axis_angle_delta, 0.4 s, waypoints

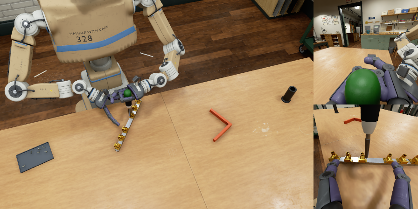R 407 0 50, 59 66 -47, 75 -67 0, 126, tips 0 -75 146, 0 74 147. L 446 -47 200, 17 -99 0, -99 -17 2, 0, tips 0 4 140, 0 19 68. Base. Camera 1150 -151 1131, -54 24 -81, 40 92 1

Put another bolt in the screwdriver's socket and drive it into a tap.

right position: 0.0 0.0 0.0; thumb: 0.0 0.1 0.1; index: 0.0 -0.1 0.0
left position: -0.1 0.1 -0.8; rotation: 0.97 0.22 -0.01 0.3; thumb: 0.0 -0.7 -0.2; index: -0.2 -2.9 -4.9
base: 0.0 0.0 0.0
